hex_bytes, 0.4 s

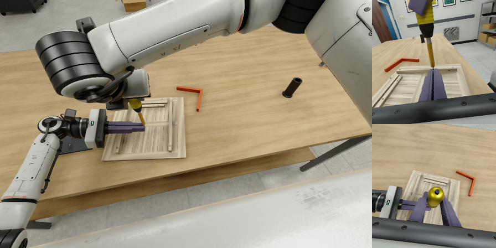R -150 316 317, -8 79 60, 99 0 14, 32. L -162 463 311, 94 27 20, 20 0 -98, 2. Base. Head -12 55. Camera 542, 0 82 57, 100 0 0

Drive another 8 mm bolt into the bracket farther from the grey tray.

7F77F8812B148013FEFFF800800800800800800FFF800800800800800
